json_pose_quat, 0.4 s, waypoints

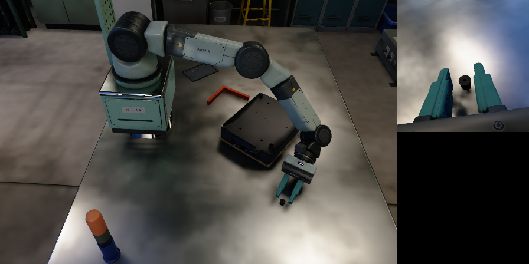R 488 -335 30, -46 -79 -40, -87 50 0, 30. Camera 266 -872 831, -5 70 -71, 100 7 -1
{"arm": {"position": [0.488, -0.335, 0.030], "rotation": [0.473, 0.420, -0.725, 0.272], "gripper": 0.030}}

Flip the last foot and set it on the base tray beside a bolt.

{"arm": {"position": [0.486, -0.339, 0.019], "gripper": 0.027}}
